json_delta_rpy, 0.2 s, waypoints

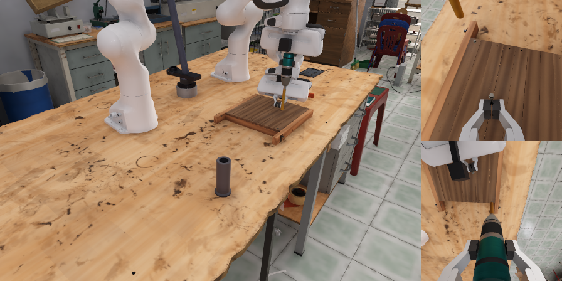R 537 -102 272, 0 -1 -100, 100 0 0, 35. L 476 3 69, 13 -70 -70, -98 -18 0, 2. Camera 934 -1073 560, -51 70 -50, 80 59 0

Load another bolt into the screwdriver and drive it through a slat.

{"right": {"position": {"x": -6.7, "y": 50.4, "z": 17.4}, "rotation": {"roll": -0.1, "pitch": 0.0, "yaw": 0.1}, "grip": 0.00}, "left": {"position": {"x": 5.6, "y": 21.9, "z": 25.0}, "rotation": {"roll": -5.7, "pitch": -1.1, "yaw": 0.7}, "grip": 0.04}}
